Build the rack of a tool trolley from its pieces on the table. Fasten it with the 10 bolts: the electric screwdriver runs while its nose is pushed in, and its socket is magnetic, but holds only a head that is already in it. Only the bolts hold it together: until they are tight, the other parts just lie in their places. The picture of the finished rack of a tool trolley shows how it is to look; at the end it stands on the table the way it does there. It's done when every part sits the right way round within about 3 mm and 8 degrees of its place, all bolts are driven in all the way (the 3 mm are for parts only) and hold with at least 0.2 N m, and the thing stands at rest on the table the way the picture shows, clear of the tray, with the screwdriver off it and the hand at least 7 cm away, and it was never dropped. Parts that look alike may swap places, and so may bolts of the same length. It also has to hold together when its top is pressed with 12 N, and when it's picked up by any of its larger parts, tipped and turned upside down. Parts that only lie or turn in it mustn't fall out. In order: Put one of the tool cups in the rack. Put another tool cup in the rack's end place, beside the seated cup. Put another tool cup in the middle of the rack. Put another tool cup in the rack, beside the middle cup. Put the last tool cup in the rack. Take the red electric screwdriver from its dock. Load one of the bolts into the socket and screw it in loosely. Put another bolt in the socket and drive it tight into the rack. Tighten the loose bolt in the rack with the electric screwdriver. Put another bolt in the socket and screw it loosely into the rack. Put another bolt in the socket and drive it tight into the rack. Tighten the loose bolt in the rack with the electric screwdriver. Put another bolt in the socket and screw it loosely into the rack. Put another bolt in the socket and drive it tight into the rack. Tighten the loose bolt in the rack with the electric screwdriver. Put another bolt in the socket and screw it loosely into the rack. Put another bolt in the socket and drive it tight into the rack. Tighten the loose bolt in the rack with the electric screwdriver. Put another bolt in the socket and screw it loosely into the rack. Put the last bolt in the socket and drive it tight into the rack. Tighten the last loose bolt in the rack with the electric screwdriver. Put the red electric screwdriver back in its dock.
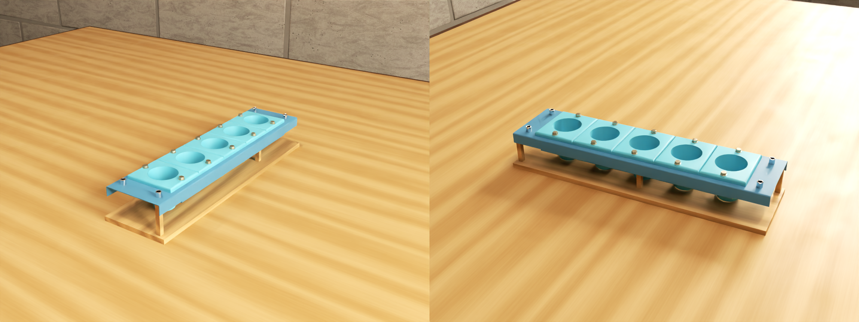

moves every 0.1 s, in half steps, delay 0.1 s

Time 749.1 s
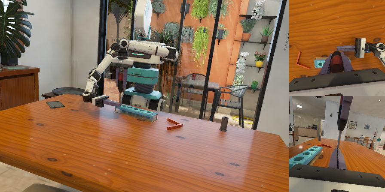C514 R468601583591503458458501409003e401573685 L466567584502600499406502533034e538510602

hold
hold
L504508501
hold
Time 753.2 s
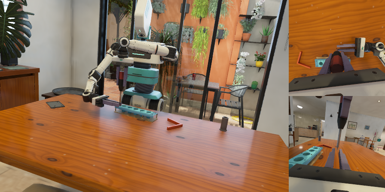C514 R468600583591503458458501409016e401573685 L466564584503600500406503533034e538508603

R500502508501498502500 L500482500
R500502521502494506500
R497506540502488514500
R492508562504480522500
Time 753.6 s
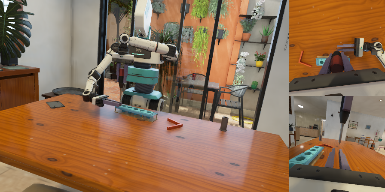C514 R468601585591505460460500408016e400573686 L466560584503600499406503533034e537506603

R491508573505476526500 L502500508
R492508575505476526500e445464519 L507502519
R493508579505476524500 L515508537
R492508581505474526500 L522516556
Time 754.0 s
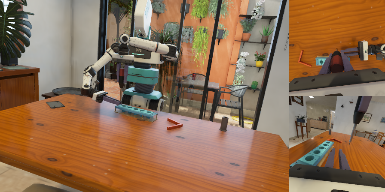C514 R466603600594523475475497403016e389566691 L467561586503600499406503533034e538507603

R492508583505472526500 L525520568
R490510584505472526500 L528520569
R490510577505474524500 L528518569
R492510567505476519497 L527518567
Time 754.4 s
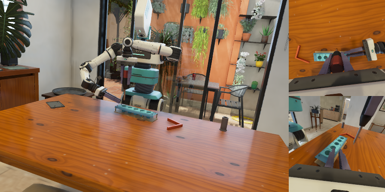C514 R464605618591542494494498400016e380559695 L472565600502600499406503533034e546509601

R493518550504482515496 L523520560
R495528528503490510509 L518524551
R497528513501494504500 L512524534
R500524506500498500497 L506522515
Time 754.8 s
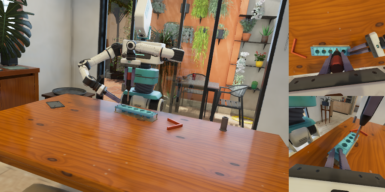C514 R462609629585552507508501400014e377556695 L477570613502600499406503533034e550512601

R501518502500500500500 L501518504
R500514500 L501514502
R499510498 L500508500
R500508500
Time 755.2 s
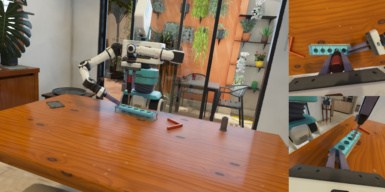C514 R462614630585552508509501400012e378557695 L478575615503600499406503533034e551515601

R500510500501500502497 L500500500
R498512501501500502500
R499514502501500502497
hold
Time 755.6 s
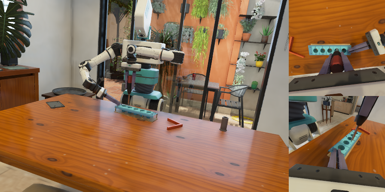C514 R463614630585551508509501400005e379558695 L478576615503600499406503533034e551515601

hold
hold
hold
hold
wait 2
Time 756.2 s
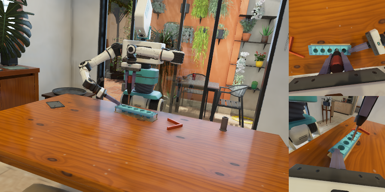C514 R463614630586551508509501400000e379558695 L478576615503600499406503533034e551515601

hold
hold
hold
hold
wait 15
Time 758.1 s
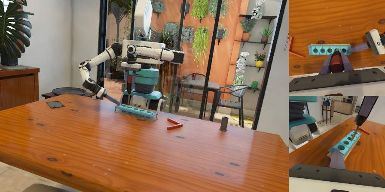C514 R463614630586551508509501400000e379558695 L478576615503600499406503533034e551515601

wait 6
L499500498
L498504494
L498508494
L497510497
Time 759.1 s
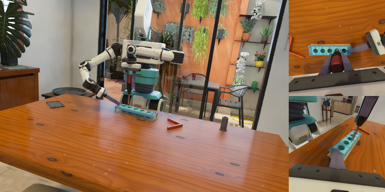C514 R463614630586551508509501400000e379558695 L478576615503600499406503533034e551515601

L498510499
L500510500
L502508499
L502506499
